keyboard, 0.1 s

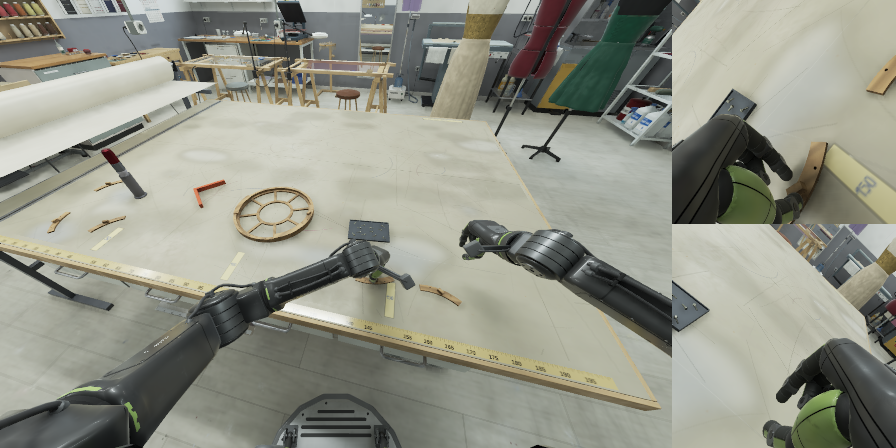R 336 463 366, 1 98 21, 5 -21 98, 10, tips 15 29 124, 15 64 125, 7 44 74, -10 40 66, -21 39 59. L 117 579 358, 0 100 0, -52 0 -85, 5, tips 15 -33 124, 16 -61 125, 6 -44 73, -10 -40 65, -21 -39 58. Base. Head 0 45. Camera 1365, 0 71 71, 100 0 0

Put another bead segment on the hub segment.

R> x1 L> f2 z3
